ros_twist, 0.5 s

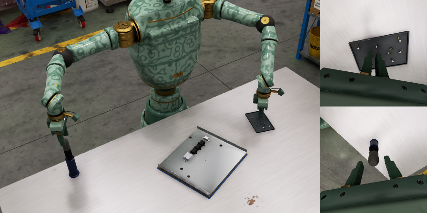R 342 -689 229, 0 1 -100, 86 -51 -1, 52. L 526 250 36, 0 0 -100, 75 -66 0, 9. Base. Camera 1606 -897 1380, -68 36 -64, 51 86 -5

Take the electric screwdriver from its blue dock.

right_twist: {linear: {x: 0.000, y: -0.002, z: -0.125}, angular: {x: -0.01, y: 0.00, z: -0.01}}
right_gripper: {position: 0.052}
left_twist: {linear: {x: 0.000, y: 0.000, z: 0.000}, angular: {x: 0.00, y: 0.00, z: 0.00}}
left_gripper: {position: 0.010}
cmd_vel: {linear: {x: 0.000, y: 0.000}, angular: {z: 0.000}}
